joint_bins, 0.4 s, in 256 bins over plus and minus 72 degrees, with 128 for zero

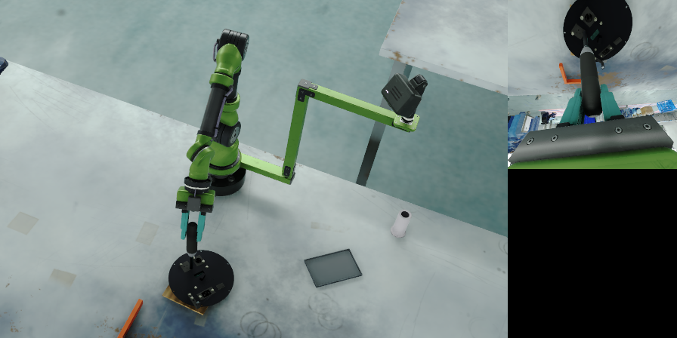R joints 6 -8 15 131 10 26 -28, 381 80 965, 56 17 -81, -29 96 0, 31. Camera 1297 494 2383, -64 -19 -75, -37 92 9

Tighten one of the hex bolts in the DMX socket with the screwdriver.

128 128 128 128 129 127 128 1
